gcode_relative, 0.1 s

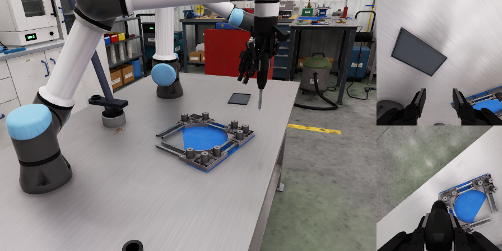R 620 74 1050, 0 1 -100, -63 -78 -1, 34. L 474 408 891, -27 -25 -93, 65 -76 1, 51. Camera 791 -895 1283, -39 81 -43, 91 41 -4

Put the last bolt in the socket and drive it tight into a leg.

T1 G91 G1 X2.3 Y-18.5 Z-2.0 A-0.3 B0.3 C-4.8 S24.6
T2 G91 G1 X-7.5 Y15.5 Z3.9 A3.6 B-4.2 C-0.4 S57.1
